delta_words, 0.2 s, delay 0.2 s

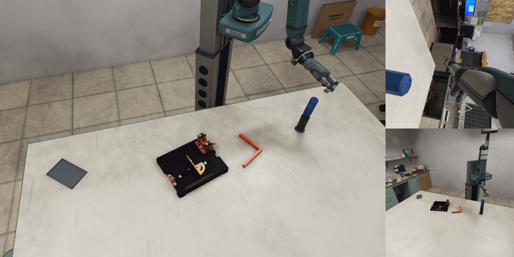R 514 769 845, -15 60 -78, 94 -15 -30, 0, tips 64 96 80, 23 80 105, 5 84 111. Base. Camera 1047, 0 76 65, 100 0 0

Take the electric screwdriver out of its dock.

R right 37 down 5 away 38 tipnear 7 ccw 11 tipleft 8t500500500i500500500m500500500 B500500500
